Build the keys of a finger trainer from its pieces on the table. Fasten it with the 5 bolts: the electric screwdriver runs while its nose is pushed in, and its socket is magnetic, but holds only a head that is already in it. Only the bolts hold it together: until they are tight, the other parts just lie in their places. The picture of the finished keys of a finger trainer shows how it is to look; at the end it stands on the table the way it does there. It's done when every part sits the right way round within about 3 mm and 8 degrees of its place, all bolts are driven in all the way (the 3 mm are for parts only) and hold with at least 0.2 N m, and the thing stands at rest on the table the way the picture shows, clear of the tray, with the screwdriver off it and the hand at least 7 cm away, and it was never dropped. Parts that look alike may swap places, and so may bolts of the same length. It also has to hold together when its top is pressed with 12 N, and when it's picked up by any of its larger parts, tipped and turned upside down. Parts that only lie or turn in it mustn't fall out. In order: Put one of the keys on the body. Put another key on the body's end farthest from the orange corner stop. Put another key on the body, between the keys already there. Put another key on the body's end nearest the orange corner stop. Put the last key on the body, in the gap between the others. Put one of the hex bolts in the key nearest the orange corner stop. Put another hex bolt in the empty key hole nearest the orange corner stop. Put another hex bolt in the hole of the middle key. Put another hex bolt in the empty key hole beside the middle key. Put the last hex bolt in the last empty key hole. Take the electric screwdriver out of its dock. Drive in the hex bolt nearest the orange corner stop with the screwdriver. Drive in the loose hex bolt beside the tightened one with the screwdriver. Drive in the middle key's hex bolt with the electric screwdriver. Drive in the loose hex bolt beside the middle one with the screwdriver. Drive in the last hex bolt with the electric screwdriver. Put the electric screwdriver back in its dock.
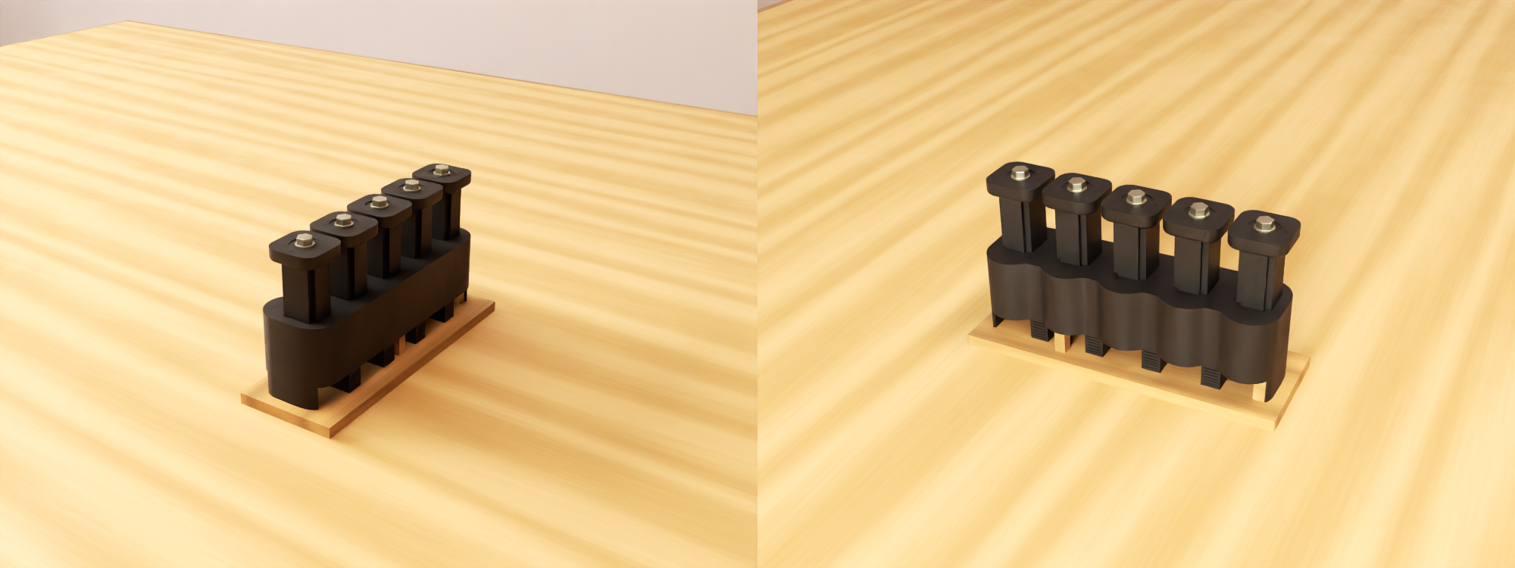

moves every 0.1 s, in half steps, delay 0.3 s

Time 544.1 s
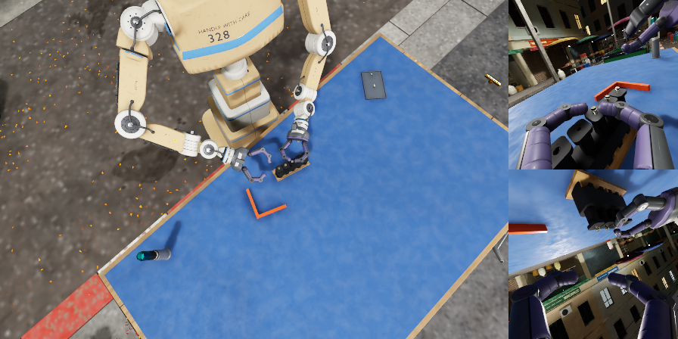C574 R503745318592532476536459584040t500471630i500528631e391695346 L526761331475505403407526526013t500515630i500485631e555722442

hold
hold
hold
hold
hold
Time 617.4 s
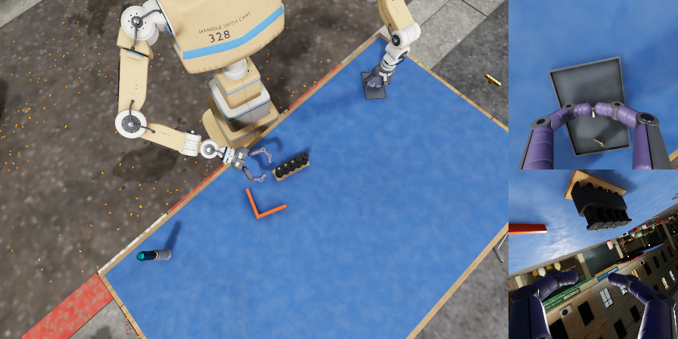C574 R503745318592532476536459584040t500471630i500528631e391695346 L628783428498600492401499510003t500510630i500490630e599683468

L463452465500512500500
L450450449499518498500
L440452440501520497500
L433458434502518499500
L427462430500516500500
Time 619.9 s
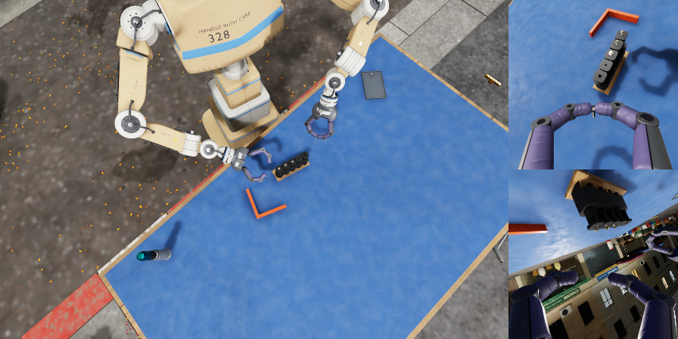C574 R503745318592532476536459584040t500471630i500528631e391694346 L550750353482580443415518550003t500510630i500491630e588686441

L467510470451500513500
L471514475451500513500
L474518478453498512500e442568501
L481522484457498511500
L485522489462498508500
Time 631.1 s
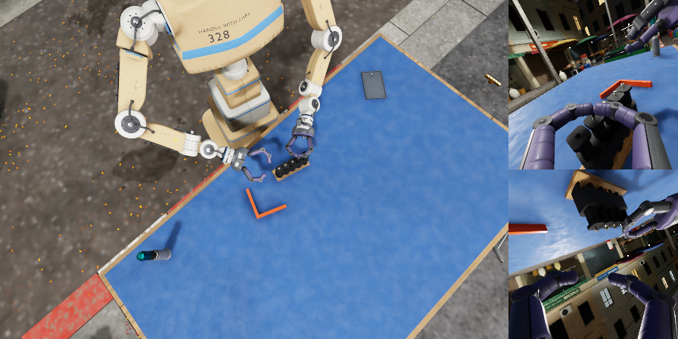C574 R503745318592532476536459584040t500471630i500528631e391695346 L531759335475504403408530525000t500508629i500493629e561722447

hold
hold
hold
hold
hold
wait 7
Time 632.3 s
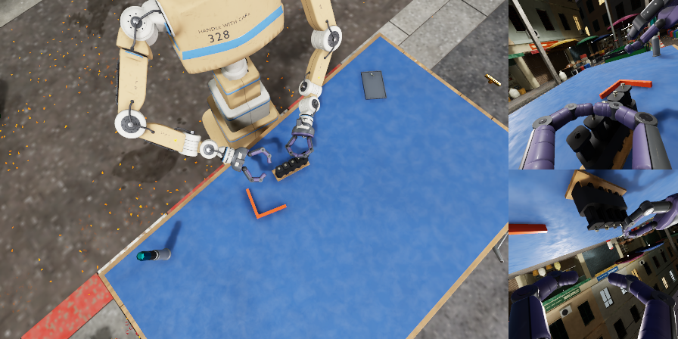C574 R503745318592532476536459584040t500471630i500528631e391695346 L531759335475504403408530525000t500508629i500493629e561722447

hold
hold
hold
hold
hold
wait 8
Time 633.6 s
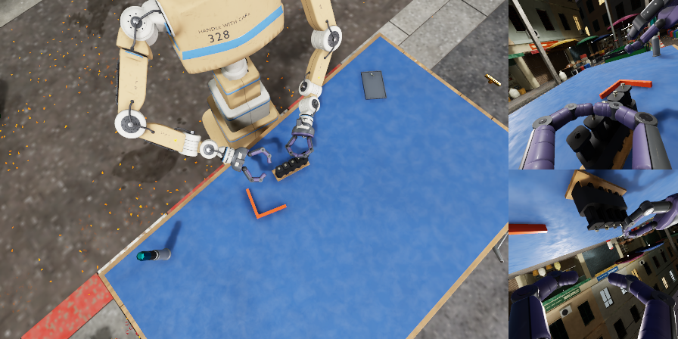C574 R503745318592532476536459584040t500471630i500528631e391695346 L531759335475504403408530525000t500508629i500493629e561722447

Lt500499500i500502500
hold
hold
hold
Lt500498499i500502499
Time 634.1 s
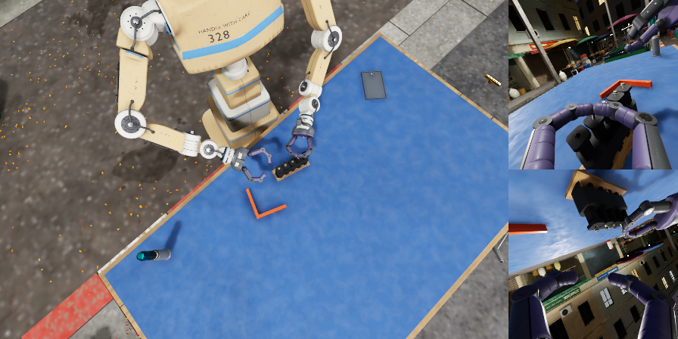C574 R503745318592532476536459584040t500471630i500528631e391695346 L531759335475504403408530525000t500508629i500494629e561722447

hold
hold
hold
hold
hold
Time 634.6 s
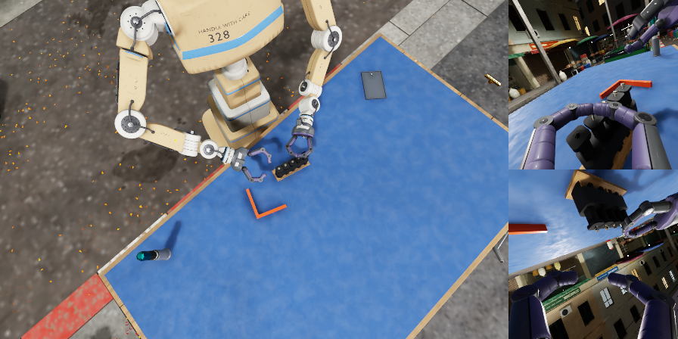C574 R503745318592532476536459584040t500471630i500528631e391695346 L531759335475504403408530525000t500507629i500494630e561722447

hold
hold
hold
hold
hold
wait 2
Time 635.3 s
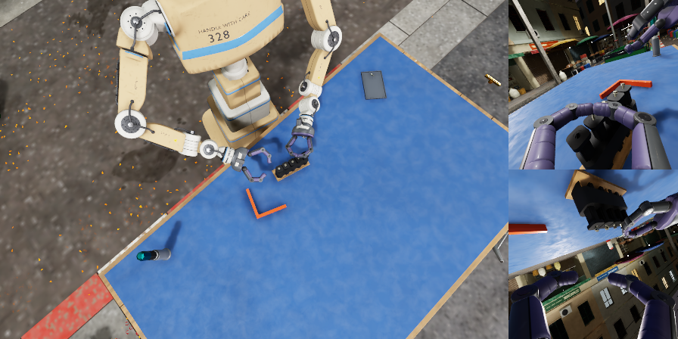C574 R503745318592532476536459584040t500471630i500528631e391695346 L531759335475504403408530525000t500507629i500494630e561722447

hold
hold
hold
hold
hold
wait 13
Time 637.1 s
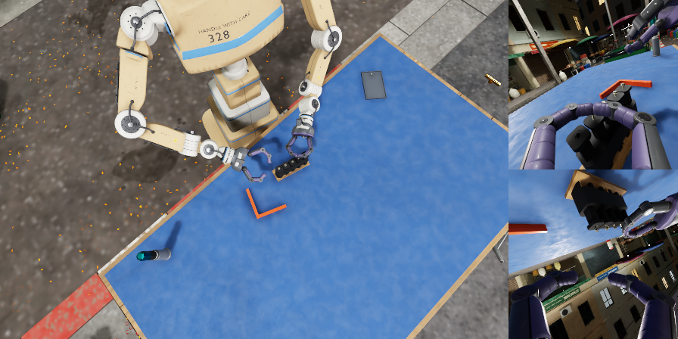C574 R503745318592532476536459584040t500471630i500528631e391695346 L531759335475504403408530525000t500507629i500494630e561722447

hold
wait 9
L501496504
L505496502
L507498502
L505498502t500499500
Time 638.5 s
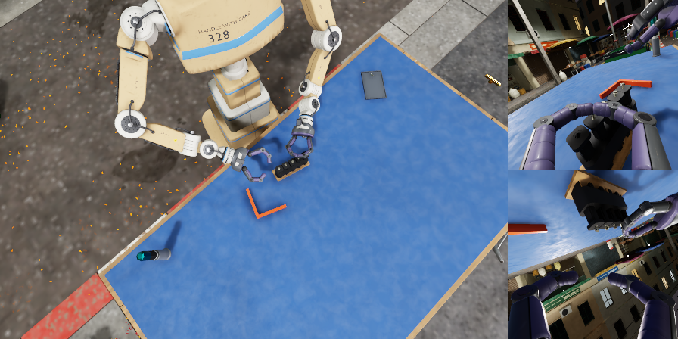C574 R503745318592532476536459584040t500471630i500528631e391695346 L531759335475504403408530525000t500507629i500494630e561722447

L503500503
Lt500503500i500498500
Lt500507501i500493501
Lt500508501i500491501
Li500493501
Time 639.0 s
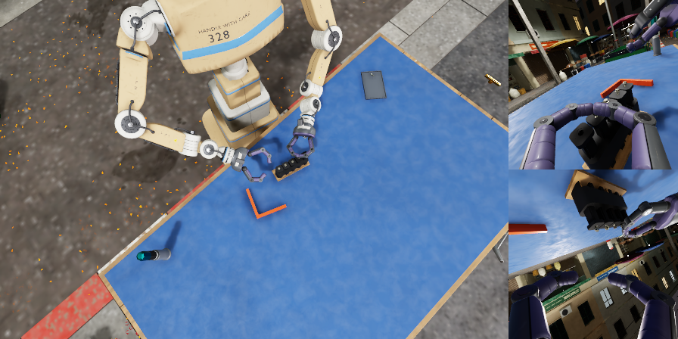C574 R503745318592532476536459584040t500471630i500528631e391695346 L533759335475504403408530525000t500507629i500494629e561722447

hold
hold
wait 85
L500494504
L500492506
L503488507502500499500
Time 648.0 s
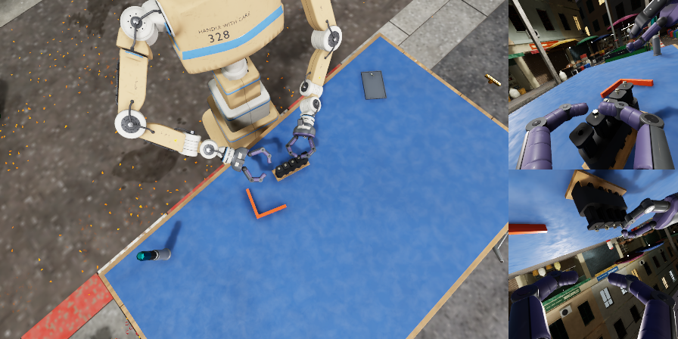C574 R503745318592532476536459584040t500471630i500528631e391695346 L533759335475504403408530525013t500515630i500486631e561722447

L507480512503500497500
L509474518505502491500
L515470526509502486500
L521468532512504482500
L527472536516506476500
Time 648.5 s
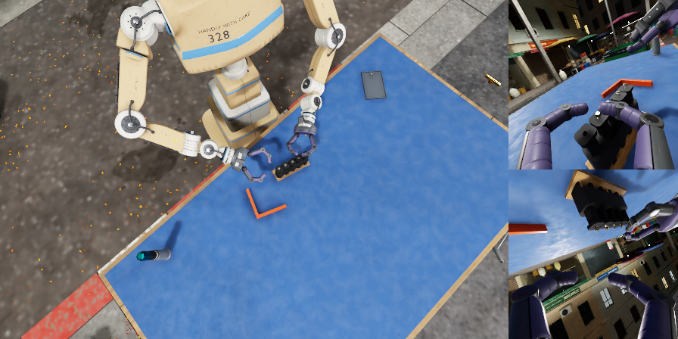C574 R503745318592532476536459584040t500471630i500528631e391695346 L533756337475507403409532526013t500515630i500486631e564721448

L534478542519508471500
L541484548519510471500
L547490554519510471500e559436528
L552494561520512470500
L554496567520512470500
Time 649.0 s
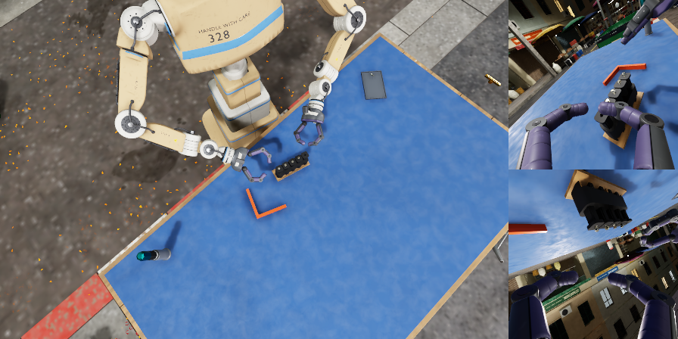C574 R503745318592532476536459584040t500471630i500528631e391695346 L541751346474525407418546535013t500515630i500486631e581710456

L559498571519514473500
L562500574520514475500
L560502575520514475500
L558504576518516476500t500499500i500501500
L561506577519516477500
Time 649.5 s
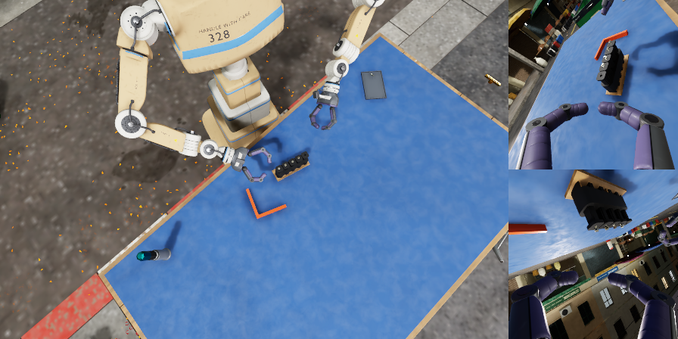C574 R503745318592532476536459584040t500471630i500528631e391694346 L556751364475548416437558552013t500515630i500486631e594694467

L563508576520516479500
L569510576520518479500
L568512574518518480500
L566514575518518480500
L562514574519518482500
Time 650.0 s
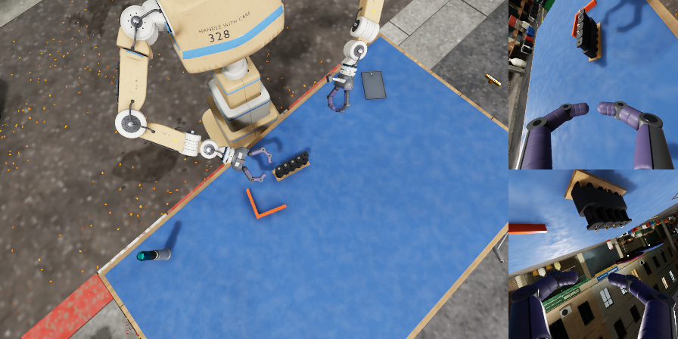C574 R503745318592532476536459584040t500471630i500528631e391695346 L572753385477567430459559570011t500514630i500486631e600681481

L564516574519518482500
L566516573519518482500
L564518574521520483500
L564520574521522483500
L562522574521522483500
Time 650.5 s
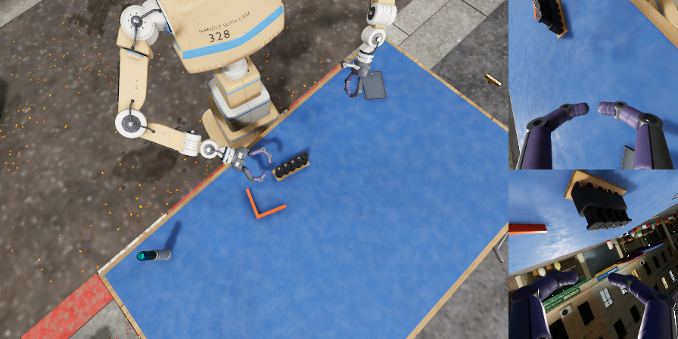C574 R503745318592532476536459584040t500471630i500528631e391694346 L591758405480581445482552584011t500514630i500487631e600674491

L559524573521524483500e504492490
L556524570522524485500
L554524567524524484500
L549524558525526486500
L545526553525526486500
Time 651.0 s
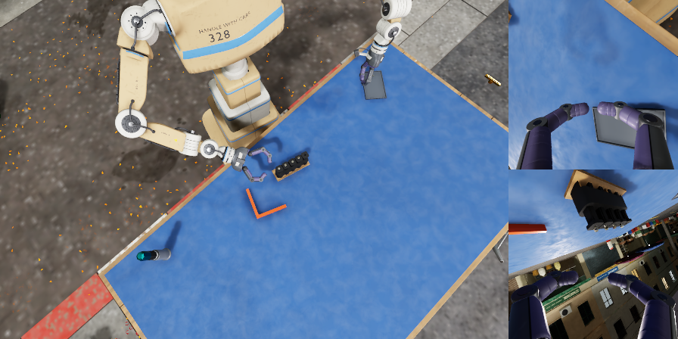C574 R503745318592532476536459584040t500471630i500528631e391695346 L606765424483591463505538592011t500514630i500487631e600671493

L537526545523526489500
L530526538523526489500
L525526531522524491500
L520528524519520493500
L513530516515514494500
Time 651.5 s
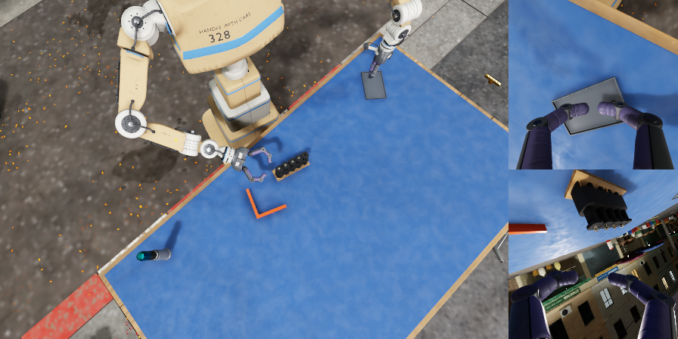C574 R503745318592532476536459584040t500471630i500528631e391695346 L621773441488599489533514593011t500514630i500487631e601672486

L506526509511510496500
L501520504
L498514501
L498508501
L498504501499500498500
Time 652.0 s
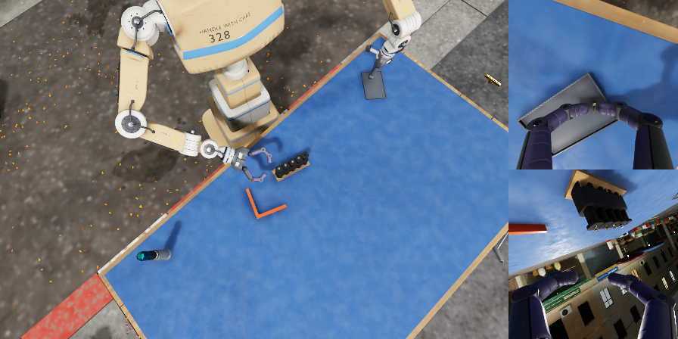C574 R503745318592532476536459584040t500471630i500528631e391695346 L626781446492600504547500588011t500514630i500487631e601677475

hold
hold
hold
hold
hold
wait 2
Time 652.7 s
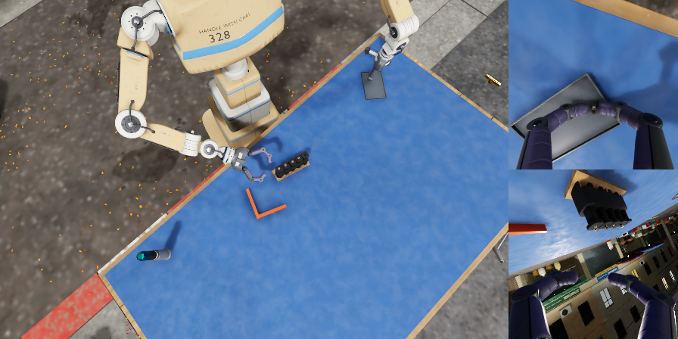C574 R503745318592532476536459584040t500471630i500528631e391695346 L626784446493600504547499588011t500514630i500487631e600679474

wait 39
L496498501
hold
hold
hold
hold
hold
hold
hold
Lt500501500
hold
hold
hold
hold
hold
hold
hold
hold
hold
hold
hold
hold
hold
hold
hold
hold
Lt500500501
hold
hold
Lt500501501
hold
hold
hold
hold
hold
hold
Lt500501500
hold
hold
hold
hold
hold
hold
hold
hold
hold
hold
hold
Lt500496500i500505500
Lt500495500
Li500505500
Lt500496500i500505500
L497496499t500500499i500502498
Lt500499498i500504497
hold
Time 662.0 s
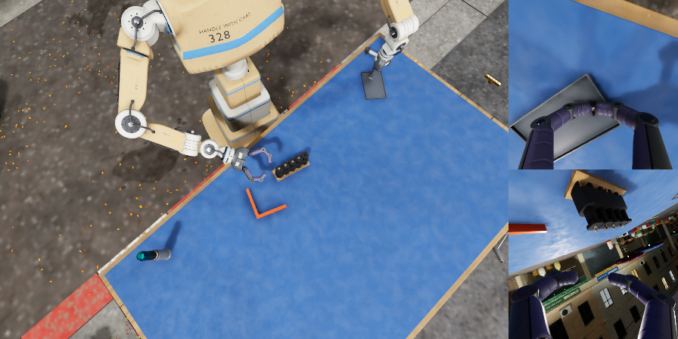C574 R503745318592532476536459584040t500471630i500528631e391695346 L626784446493600504547499588003t500510630i500490631e600679474

Lt500497498i500505498
L496496501t500497499
hold
Li500504498
hold
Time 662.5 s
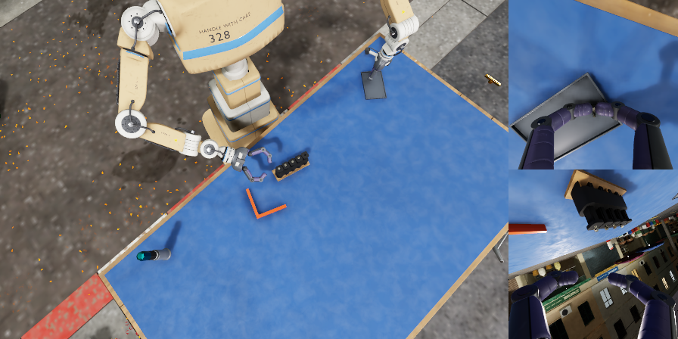C574 R503745318592532476536459584040t500471630i500528631e391695346 L626784446493600504547499588003t500511630i500491630e600679474

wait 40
L498494501
L498490501
L496486501
L493478498500496500500
L487468490502488499500
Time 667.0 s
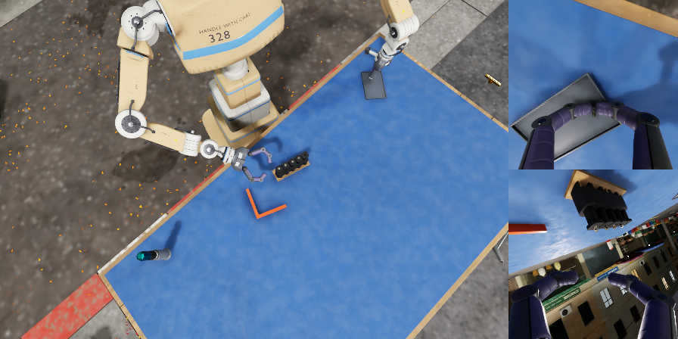C574 R503745318592532476536459584040t500471630i500528631e391695346 L626783446493600504547499588002t500510630i500491631e600679474

L481460480502478499500
L468452463502466499500
L454448449502456499500
L444450434504454499500
L438454426504454499500
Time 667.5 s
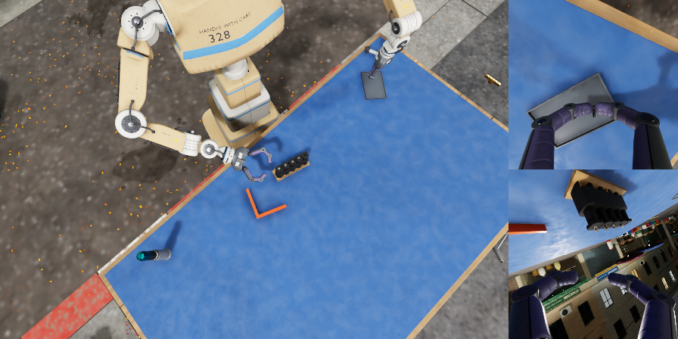C574 R503745318592532476536459584040t500471630i500528631e391695346 L623776443493600504536499593002t500510630i500491631e601676476

L438462426502458499500e496492446
L437468424503460501500e494486436
L435472423503462501500e492478426
L434472421502464499500e487476423
L434470421500466500500
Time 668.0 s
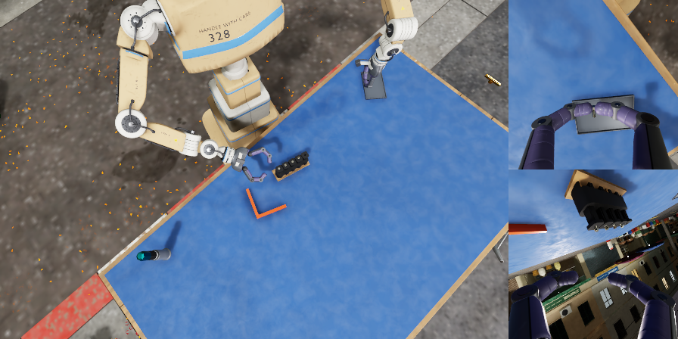C574 R503745318592532476536459584040t500471630i500528631e391694346 L608765424494600503496496600002t500510630i500491631e601672469

L431474420499466503500e476482423
L432478421497468503500
L433476423494468502500
L431478424493468505500e471498443
L434480425491470506500
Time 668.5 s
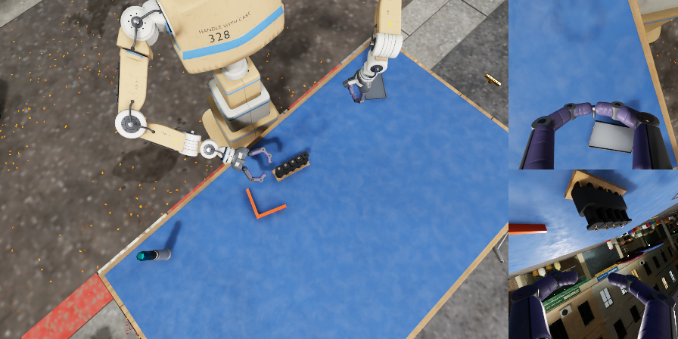C574 R503745318592532476536459584040t500471630i500528631e391695346 L591758401492600502464495593002t500510630i500491631e597667450

L434480425487472510500
L435482429479474513500
L440484431472478516500
L441488433466482518500
L446490435462486519500
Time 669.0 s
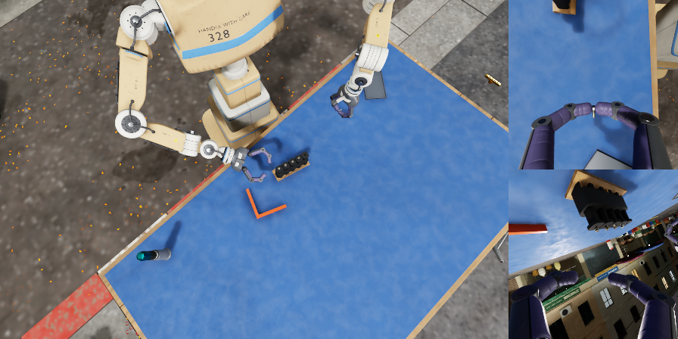C574 R503745318592532476536459584040t500471630i500528631e391694346 L573753380487599490439500580002t500510630i500491631e590667437

L447492437459490521500
L449494443457492521500
L451496446455494522500
L454498449454496520500
L457500452454496518500
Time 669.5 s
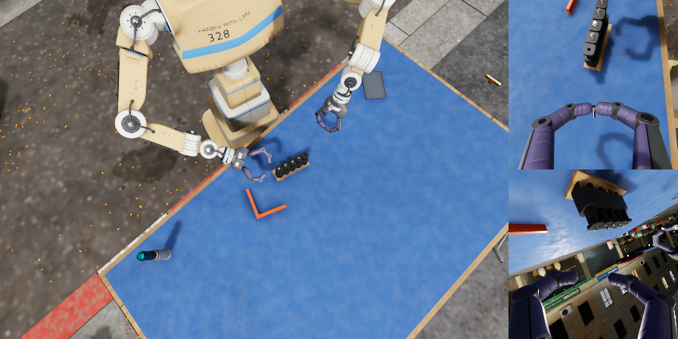C574 R503745318592532476536459584040t500471630i500528631e391694346 L557751360474587458428512568002t500510630i500491631e591674439

L461502457454496518500e490562523
L464508463454496518500
L470512469455496518500
L474514472455496518500
L480518478457496517500
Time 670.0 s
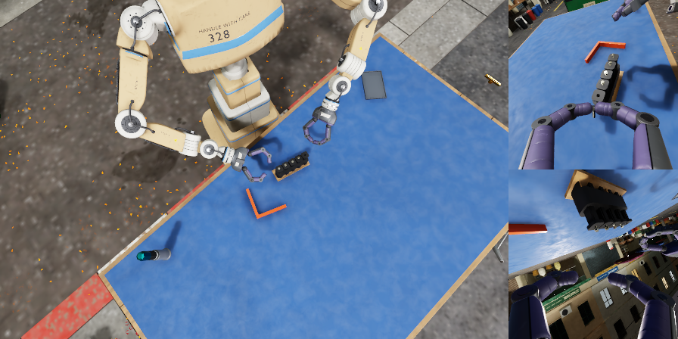C574 R503745318592532476536459584040t500471630i500528631e391694346 L545751346463558428422522558002t500510630i500491631e590690446

L483524485462496513500
L490524491471498509500
L494520496481498506500
L498514501
L499510503
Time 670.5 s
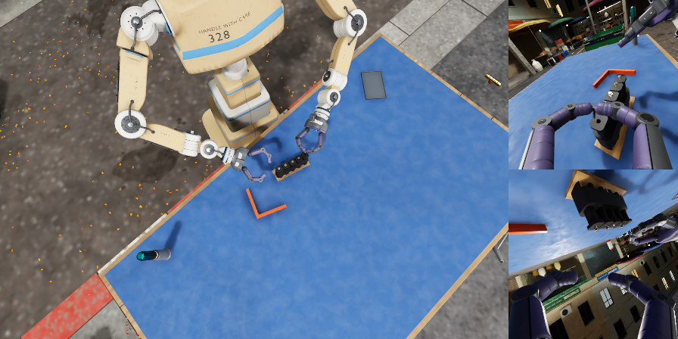C574 R503745318592532476536459584040t500471630i500528631e391695346 L539754339459526413416528547002t500510630i500492631e579708449

hold
hold
hold
hold
hold
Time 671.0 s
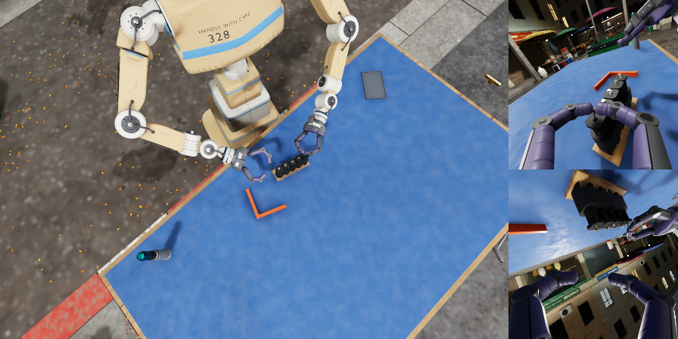C574 R503745318592532476536459584040t500471630i500528631e391695346 L538758338459518410415529544001t500510630i500492630e574713448

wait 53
L499496503496498501500
L500496504493496503500
L500496504491494506500
L500496504491494506500
L499498503493496503500
hold
L498498501
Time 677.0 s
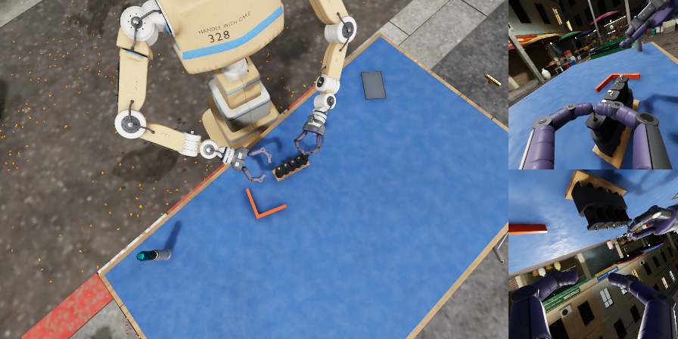C574 R503745318592532476536459584040t500471630i500528631e391695346 L538758338461513409413529541001t500510630i500492630e572715449

L499500503
hold
hold
L498498501
hold
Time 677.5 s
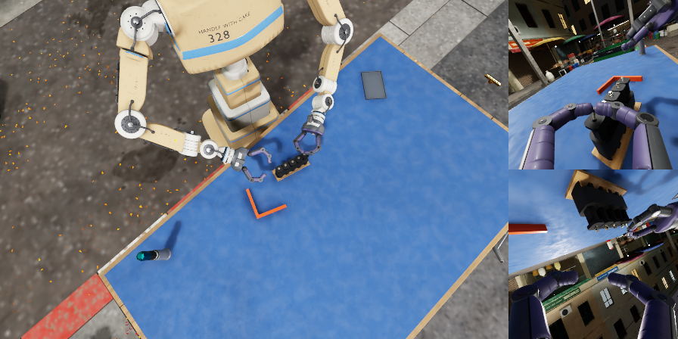C574 R503745318592532476536459584040t500471630i500528631e391695346 L538758338463510408412529538001t500510630i500492630e570717449

L501498502502500506500
L501498502507500512500
L503498501509500516500
L503498501507500519500
L503498501507500517500
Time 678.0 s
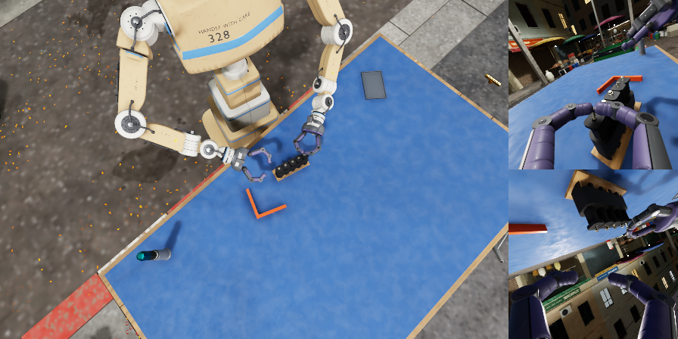C574 R503745318592532476536459584040t500471630i500528631e391695346 L538759338463510408412528539001t500510630i500492630e570717449

L503498501506500515500
L503498501506500515500
L503498501507500512500
L501498502505500507500
hold
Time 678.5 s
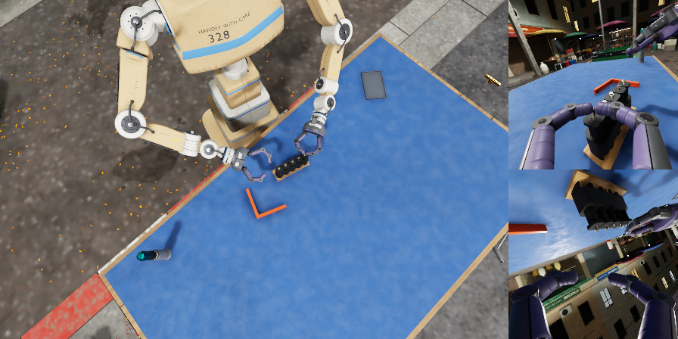C574 R503745318592532476536459584040t500471630i500528631e391695346 L539759338461510408409511540001t500510630i500492630e569717449

hold
hold
hold
hold
hold
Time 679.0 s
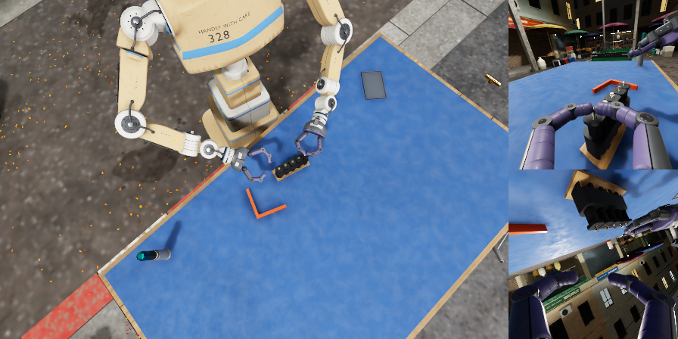C574 R503745318592532476536459584040t500471630i500528631e391695346 L539759338461511409408504540001t500510630i500492630e570717449

hold
hold
hold
hold
hold
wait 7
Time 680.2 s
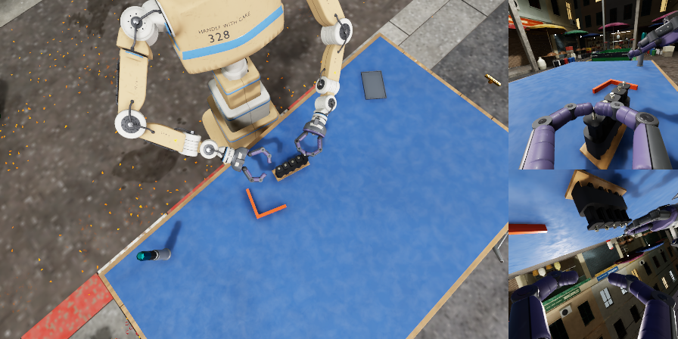C574 R503745318592532476536459584040t500471630i500528631e391695346 L539759338461511409408504540001t500510630i500492630e570717449

hold
hold
hold
hold
hold
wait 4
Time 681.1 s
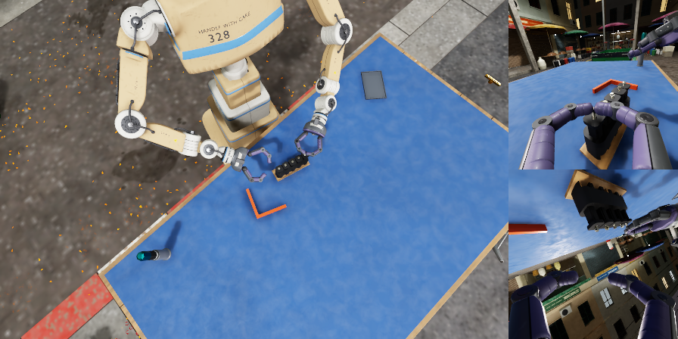C574 R503745318592532476536459584040t500471630i500528631e391695346 L539759338461511409408504540001t500510630i500492630e570717449

hold
hold
hold
hold
hold
hold
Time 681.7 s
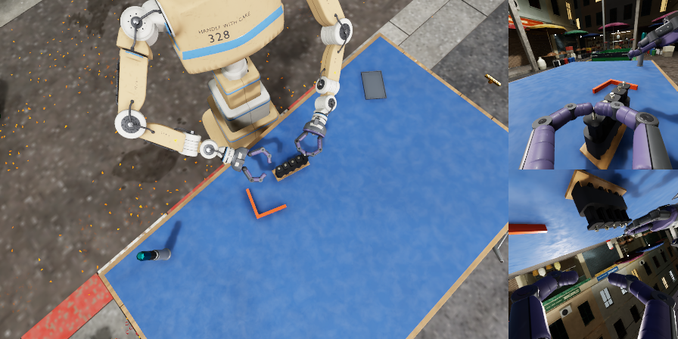C574 R503745318592532476536459584040t500471630i500528631e391695346 L539759338461511409408504540001t500510630i500492630e570717449

hold
hold
hold
hold
hold
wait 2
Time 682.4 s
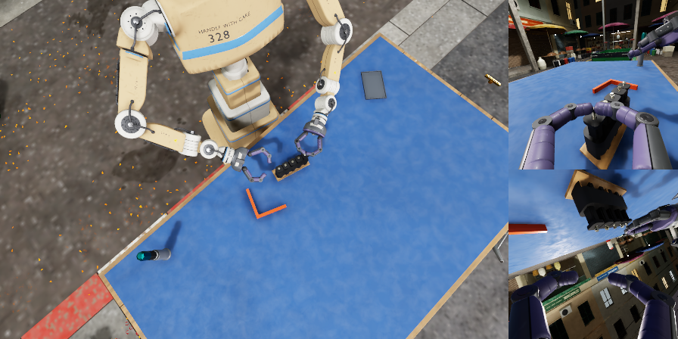C574 R503745318592532476536459584040t500471630i500528631e391695346 L539759338461511409408504540001t500510630i500492630e570717449

hold
hold
hold
hold
hold
